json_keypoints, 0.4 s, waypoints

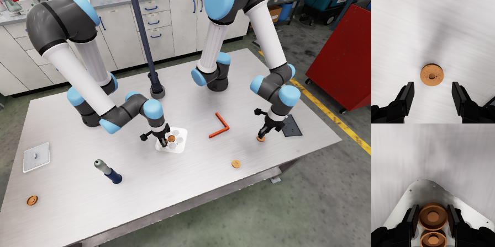R 387 -69 26, -2 -2 -100, -99 -11 2, 42. L 549 455 62, 0 0 -100, -35 94 0, 55. Camera 871 -69 829, -56 16 -81, 33 94 -4
{"right": {"points": [388.8, -67.3, 145.6, 417.5, -65.6, 25.1, 355.9, -72.6, 26.3]}, "left": {"points": [549.2, 455.2, 182.1, 536.3, 490.3, 62.0, 562.4, 419.8, 62.1]}}

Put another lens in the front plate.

{"right": {"points": [388.1, -69.2, 145.0, 425.3, -65.0, 24.5, 348.0, -73.7, 25.4]}, "left": {"points": [549.3, 455.3, 182.1, 536.4, 490.4, 62.0, 562.5, 419.9, 62.2]}}
